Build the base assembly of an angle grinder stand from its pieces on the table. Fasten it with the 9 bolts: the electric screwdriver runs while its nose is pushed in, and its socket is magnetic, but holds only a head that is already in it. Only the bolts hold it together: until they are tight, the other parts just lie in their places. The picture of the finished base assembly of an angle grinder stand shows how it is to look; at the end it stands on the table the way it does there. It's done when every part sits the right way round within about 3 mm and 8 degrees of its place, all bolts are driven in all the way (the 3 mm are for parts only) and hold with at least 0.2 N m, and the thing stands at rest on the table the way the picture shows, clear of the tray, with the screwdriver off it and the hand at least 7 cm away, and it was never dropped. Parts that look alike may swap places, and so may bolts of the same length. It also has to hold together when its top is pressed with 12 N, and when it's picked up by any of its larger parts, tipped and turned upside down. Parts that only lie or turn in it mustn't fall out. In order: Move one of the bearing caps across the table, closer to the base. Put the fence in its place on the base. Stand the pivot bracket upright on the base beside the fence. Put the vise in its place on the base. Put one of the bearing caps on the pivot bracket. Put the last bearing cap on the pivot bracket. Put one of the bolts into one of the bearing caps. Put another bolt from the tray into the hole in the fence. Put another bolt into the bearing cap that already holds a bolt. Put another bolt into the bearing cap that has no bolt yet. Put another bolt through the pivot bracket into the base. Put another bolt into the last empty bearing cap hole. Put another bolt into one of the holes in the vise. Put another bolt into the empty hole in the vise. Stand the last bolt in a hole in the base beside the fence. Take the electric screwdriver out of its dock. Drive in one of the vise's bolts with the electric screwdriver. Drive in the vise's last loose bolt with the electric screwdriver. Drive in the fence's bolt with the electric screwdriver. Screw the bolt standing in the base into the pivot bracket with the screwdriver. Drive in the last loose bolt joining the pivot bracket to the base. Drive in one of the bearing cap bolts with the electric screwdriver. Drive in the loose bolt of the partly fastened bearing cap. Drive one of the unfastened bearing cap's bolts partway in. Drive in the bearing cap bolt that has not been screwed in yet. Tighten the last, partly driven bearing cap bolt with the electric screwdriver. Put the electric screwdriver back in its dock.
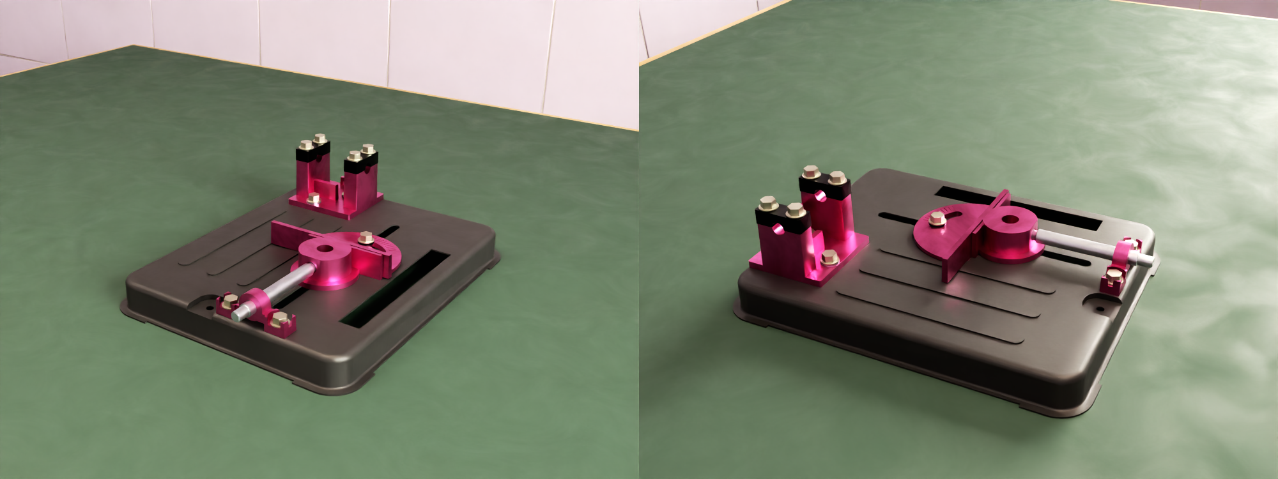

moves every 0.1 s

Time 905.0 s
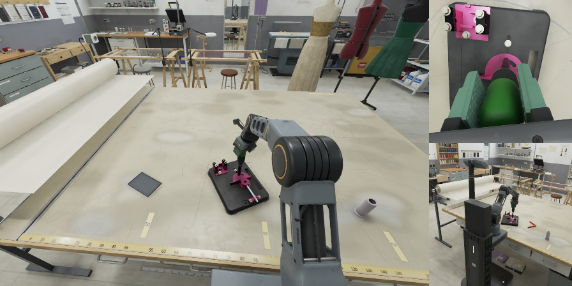C539 R531637400480594526579500561036e543558308

hold
hold
R500504500
hold
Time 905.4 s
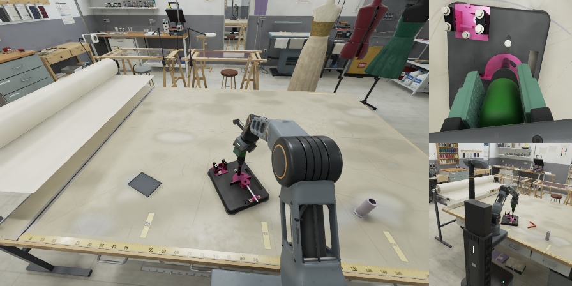C539 R531638400480594526579500561036e543559309

R500505500
hold
hold
hold
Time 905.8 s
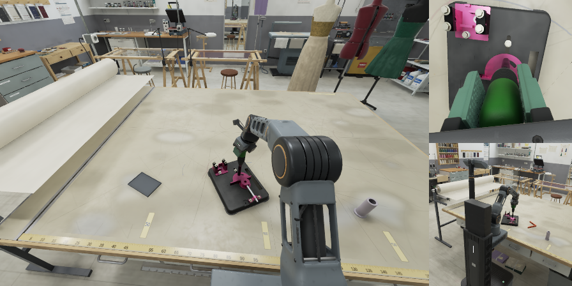C539 R531638400480594526579500562036e543559309

R500504500500500500500
R500505500
hold
hold
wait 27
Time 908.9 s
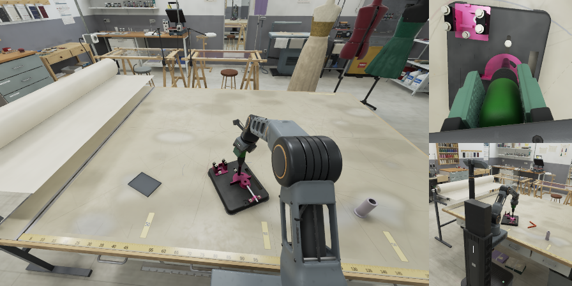C539 R531638400480594526579500561036e543559309

hold
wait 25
R500502500
R500495500
R500486501
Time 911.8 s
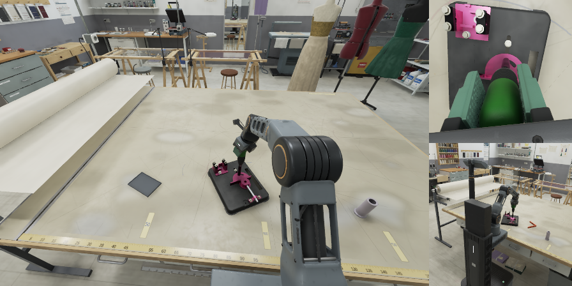C539 R531637400480594526579500561036e543558308

R500474501
R500458501
R498450500
R494455502
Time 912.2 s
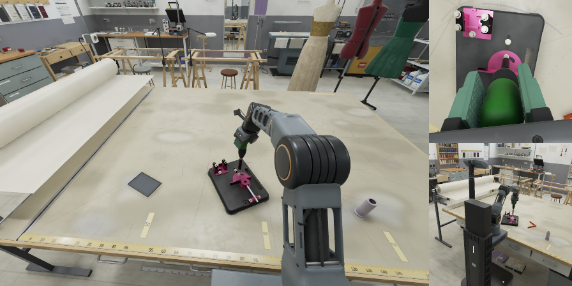C539 R531623400480594526579500561036e543556305

R486474504
R483502505
R487529504
R494541501
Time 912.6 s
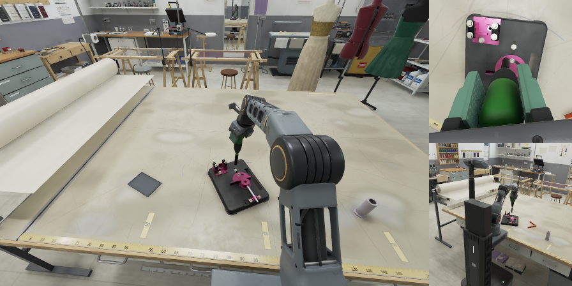C539 R525621402480594526579500561036e541557306

R499539499
R500526499
R501513499
hold
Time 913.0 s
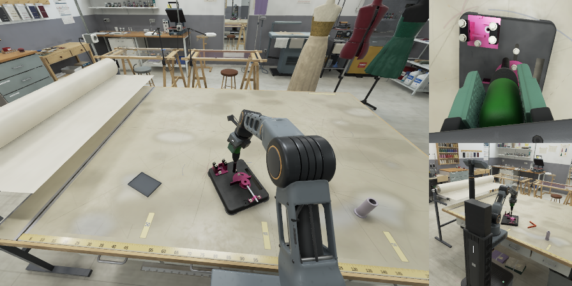C539 R524634401480594526579500561036e541559309

hold
hold
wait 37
R500499501500501500500
R502500504500504500500
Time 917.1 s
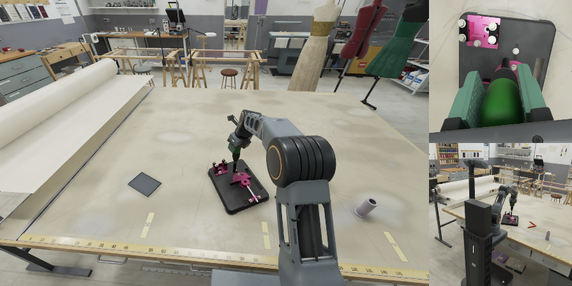C539 R525634402480594526579500561036e541559309

R504501508500508500500
R506503512500511500500
R506503513500513500500
R506503512500512500500
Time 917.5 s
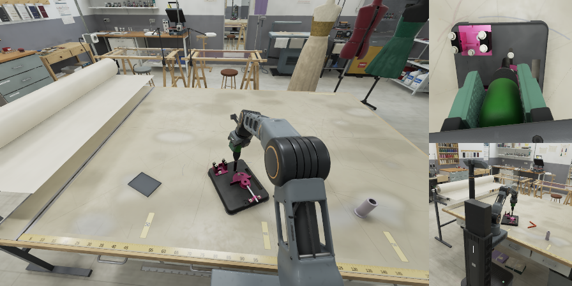C539 R527635406484594529587500549036e541562311

R505502509500510500500
R503500505
hold
hold
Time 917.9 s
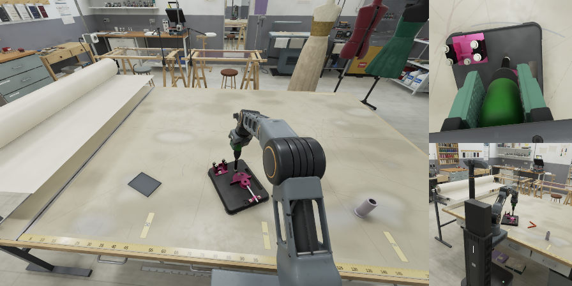C539 R528636409486594530591500541036e541564313

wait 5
R500499500
hold
hold
hold
hold
R500500499
R501502499
R501503499
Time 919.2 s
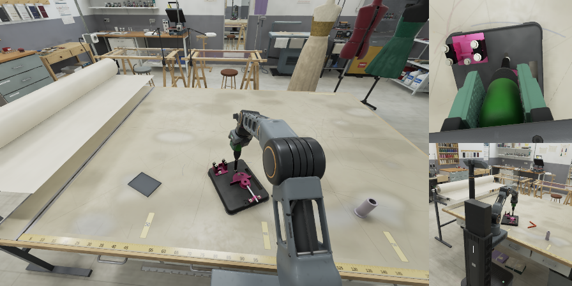C539 R528637409486594530591500541036e541564313

R502503499
R502502500
R501502501
R500500502
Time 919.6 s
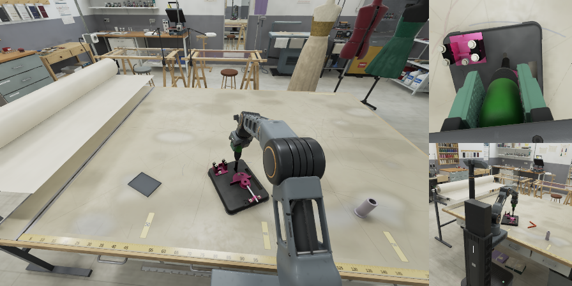C539 R528638409486594530591500541036e541564314

R499499501
R499500500
R499501499
R499501498
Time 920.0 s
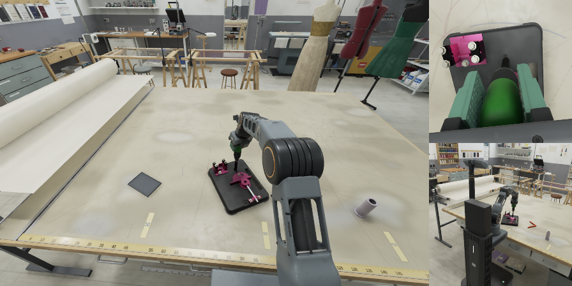C539 R528639409486594530591500541036e541564314

R500501498
R501501498
R502501499
R502502500
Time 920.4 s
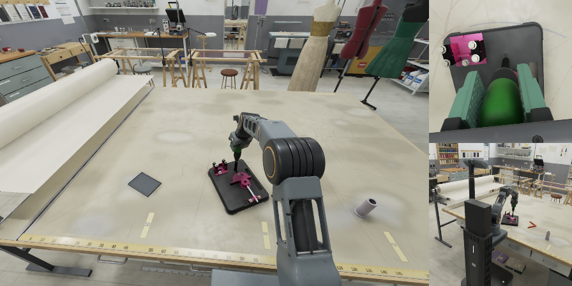C539 R528639409486594531591500541036e541564314

R501501501
R500501501
hold
R499501500
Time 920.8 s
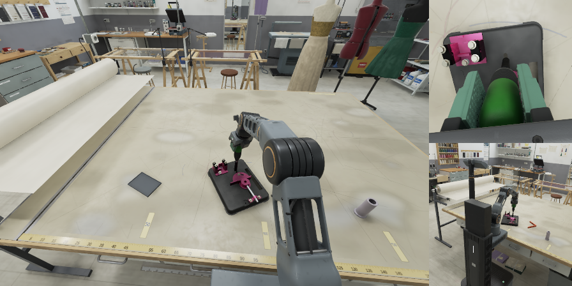C539 R528639409486594530591501541036e541564314

hold
hold
R500501500
hold
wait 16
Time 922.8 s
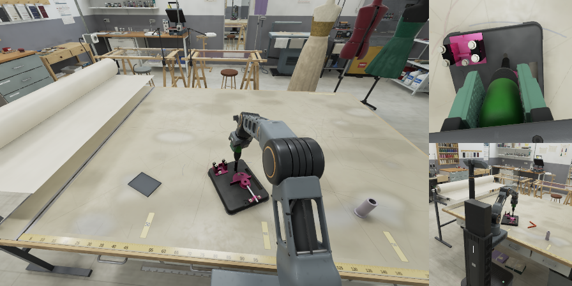C539 R528639409486594530591500541036e541564314

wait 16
R500500500
R500494500
R500487499
R499474499
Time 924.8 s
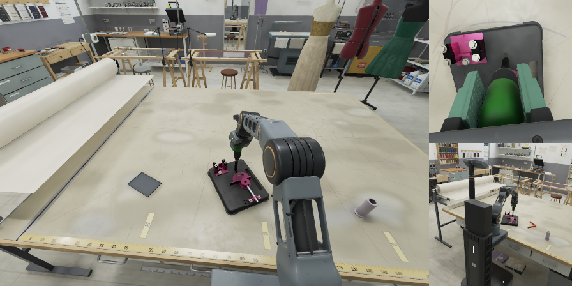C539 R528637409486594530591500541036e541564313

R499466494
R499465479500499500500
R500471462500497500500
R500479451500496500500
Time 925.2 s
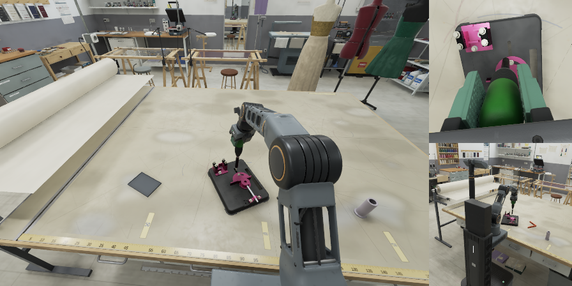C539 R528625403486594530591500542036e541555304

R500488448500496500500
R498494446499496499500
R494496450499495499500
R484496472499493500500
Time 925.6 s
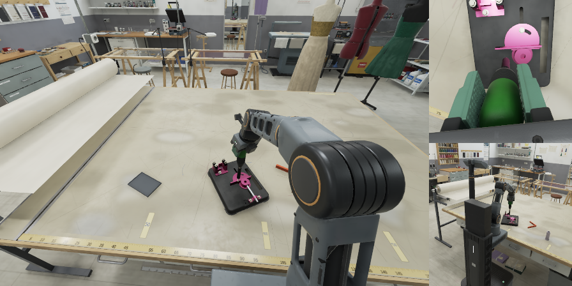C539 R527620379485594529588499548036e542544286

R475495500499492500500
R473496528499493500500
R476497543500495500500
R479497550501496500500
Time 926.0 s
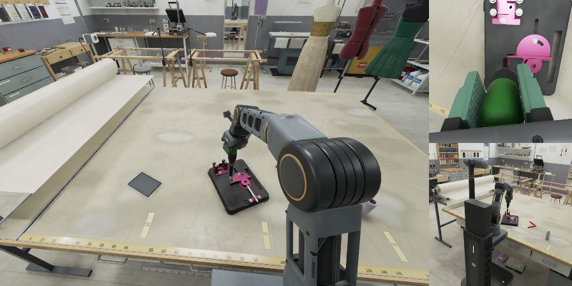C539 R517619387482595526583500556036e539548293

R480497549501496500500
R482498546501497500500
R485500541501498500500
R489503531501498500500
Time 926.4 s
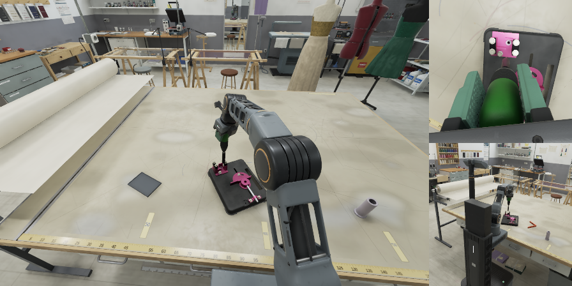C539 R509619406481595526580500560036e534562310

R493505520
R498504509
R500501503500500501500
hold
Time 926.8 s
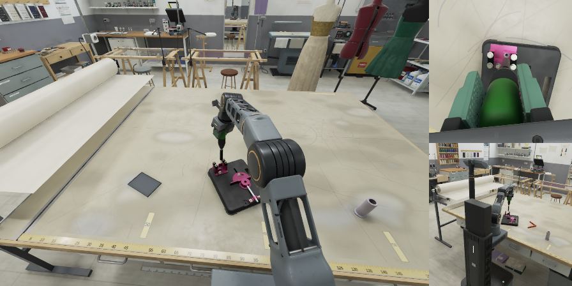C539 R507621411480595526579500561036e533567315

hold
hold
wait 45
R501503500
R501510500
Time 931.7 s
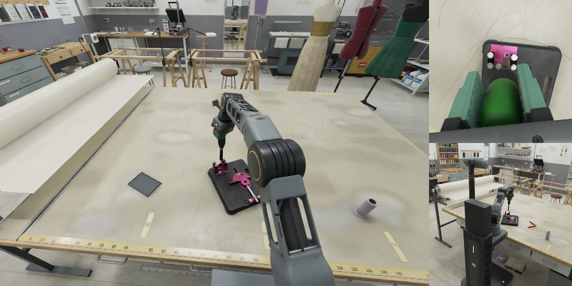C539 R507621412480594526579500561036e533567316

R502516500
R501516500
R501513500
R500510500
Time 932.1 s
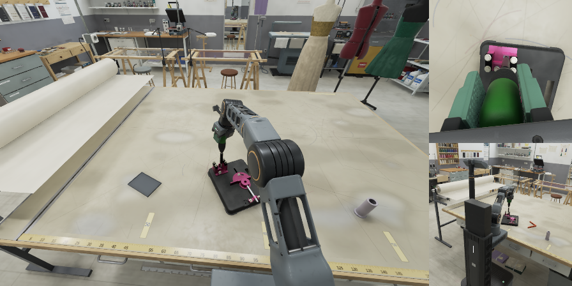C539 R508628412480594526579500561036e533568316

R500506500
hold
R500500499
R500499499
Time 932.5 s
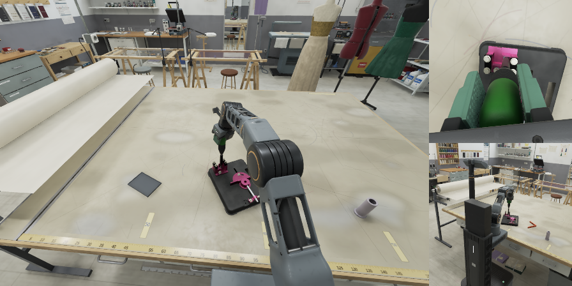C539 R508630412480594526579500561036e533569317

hold
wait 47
R500502499
R500504499
R500505499
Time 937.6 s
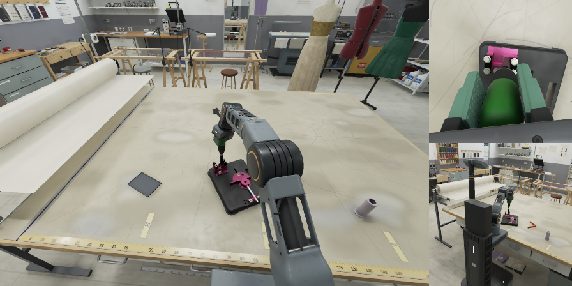C539 R508631412480594526579500561036e533569317

R501504499
R501504499
R500504500
R500505500
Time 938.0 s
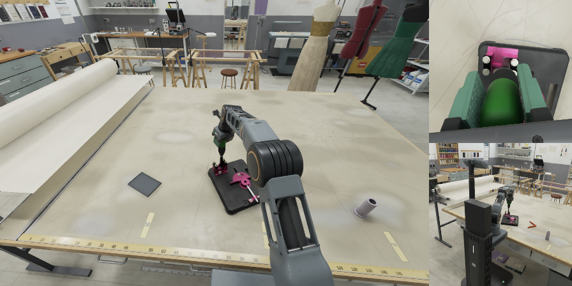C539 R508633412480594526579500561036e533569317

R500505500
R500504499
R500504499
R500505499
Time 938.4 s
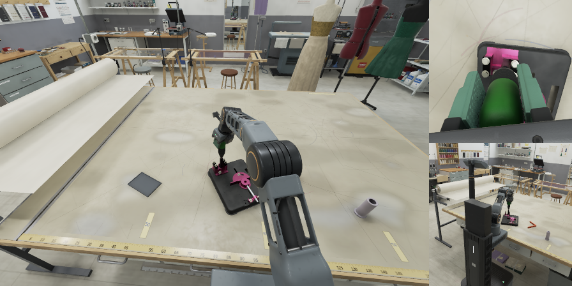C539 R508635412480594526579500561036e533570317

R500506500
hold
hold
hold
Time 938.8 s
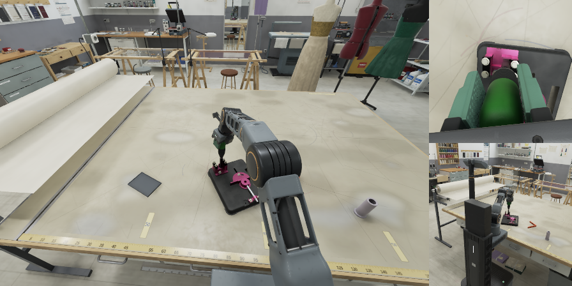C539 R508636412480594526579500561036e533570318

hold
hold
hold
hold
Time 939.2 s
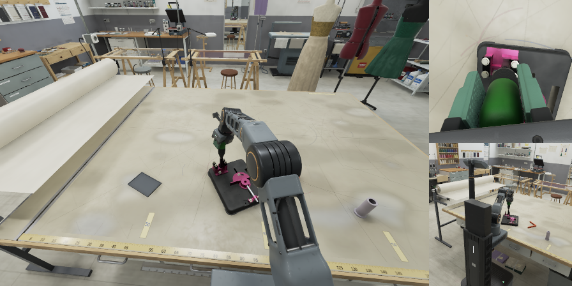C539 R508636412480594526579500561036e533570318

hold
hold
hold
hold
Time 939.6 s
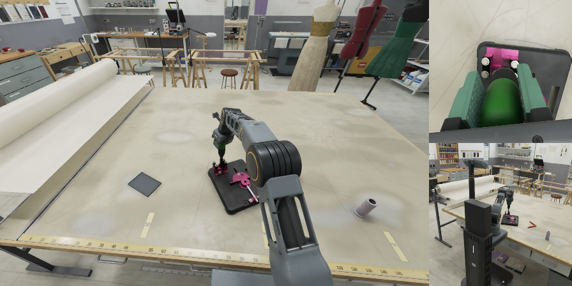C539 R508636412480594526579500561036e533570318

R500504499
R500505499
hold
hold
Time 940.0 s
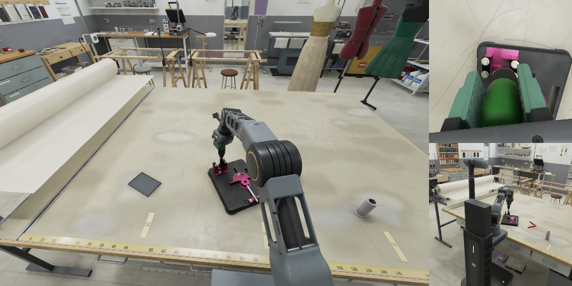C539 R508636412480594526579500561036e533570318

R500505500
hold
R500506500
hold
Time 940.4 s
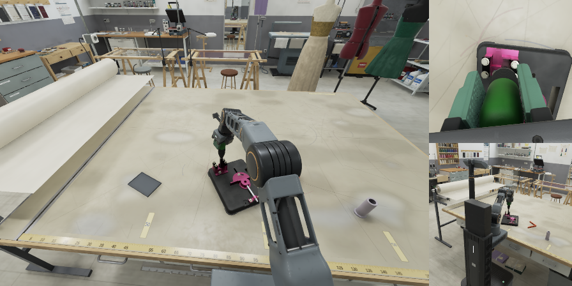C539 R508637412480594526579500561036e533570318

hold
hold
R500505499
hold
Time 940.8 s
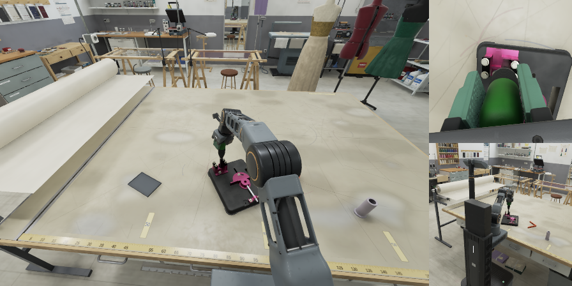C539 R508637412480594526579500561036e533570318

R500505500
R500506500
hold
hold
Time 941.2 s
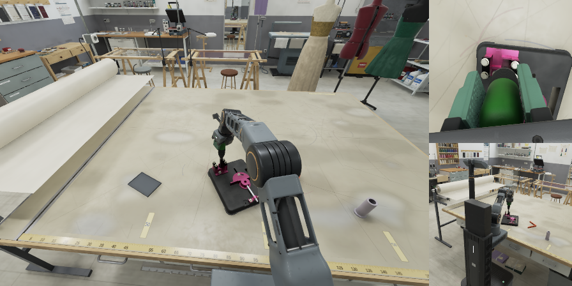C539 R508637412480594526579500561036e533570318

hold
hold
R500506499
hold
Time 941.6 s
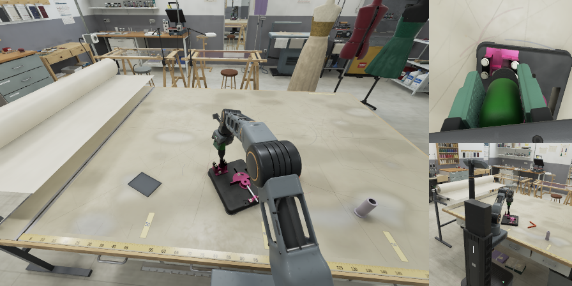C539 R508638412480594526579500561036e533570318

hold
R500505500
hold
R500506500
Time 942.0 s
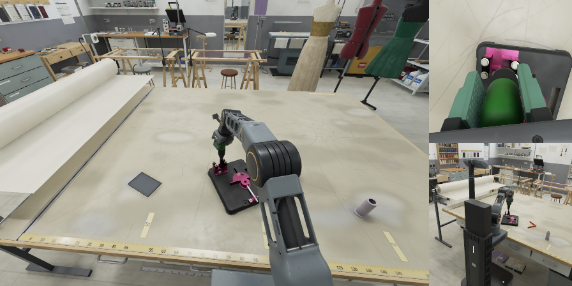C539 R508638412480594526579500562036e533570318

hold
hold
hold
R500506499
hold
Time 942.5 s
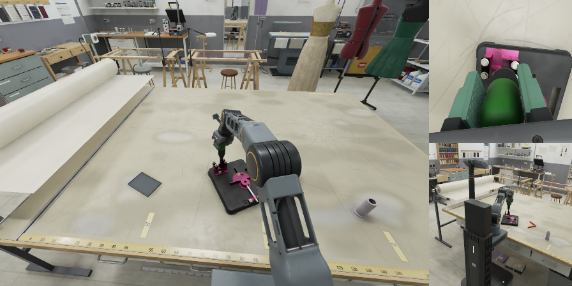C539 R508638412480594527579500561036e533570318

hold
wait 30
R500502500
R501496500
R501487500
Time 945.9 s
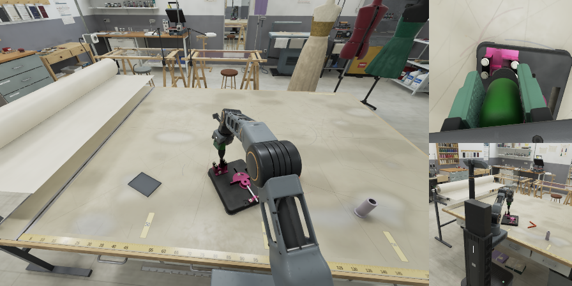C539 R508637412480594526579500561036e533570318

R501476499
R501460499
R500452500
R499450501
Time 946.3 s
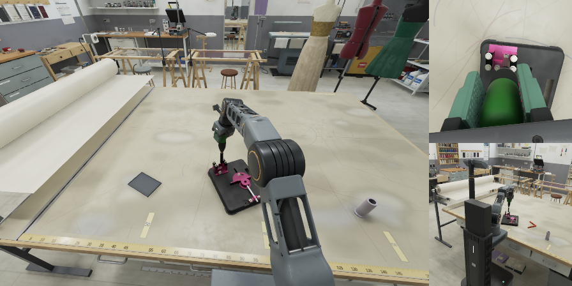C539 R508626411480594526579500561036e534568316

R499450498
R498471492
R497498487
R497524483
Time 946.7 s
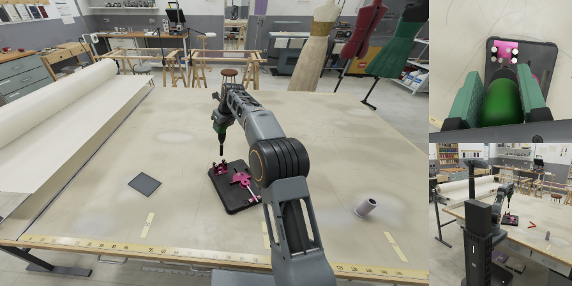C539 R507611410480594526579500561036e534564313

R498535483
R499536485
R499529489
R500517494
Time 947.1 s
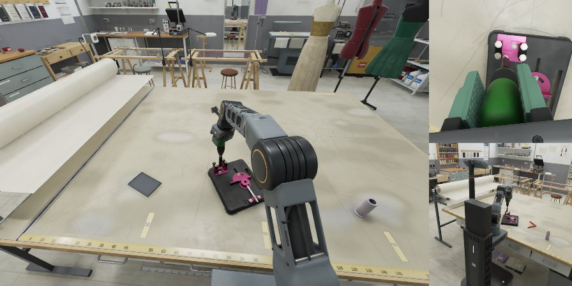C539 R506626403480594526579500561036e534560309

R500507497
hold
hold
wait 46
R500500500
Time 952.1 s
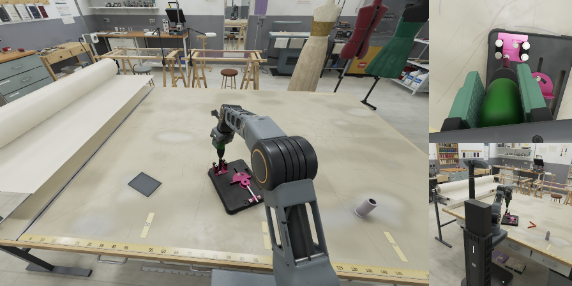C539 R506628402480594526579500561036e533560309

R500506500
R500512500
R500514500
R500511499
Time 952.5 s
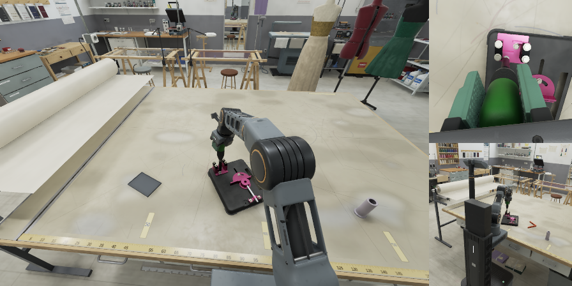C539 R506632402480594526579500561036e533561310

R500509499
R500506499
R501504500
hold
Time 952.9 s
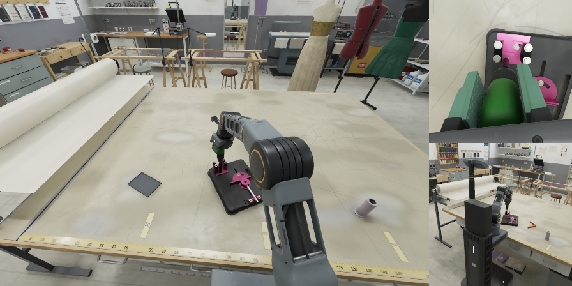C539 R506635402480594526579500561036e533562310

hold
R500500500
R500501500
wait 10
R500503500
hold
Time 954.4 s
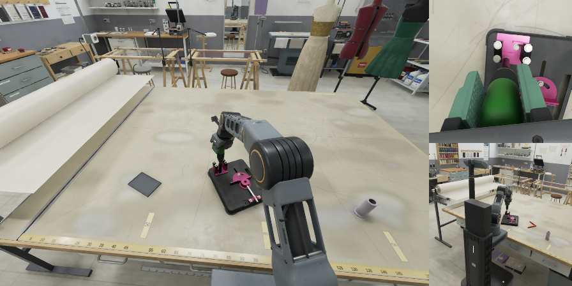C539 R506635402480594526579500561036e533562311

R500504500
hold
R500504500
R500504500
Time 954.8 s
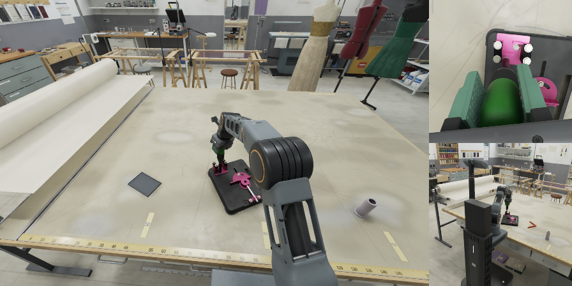C539 R506636403480594526579500561036e533562311

hold
R500504500
R500505500
hold
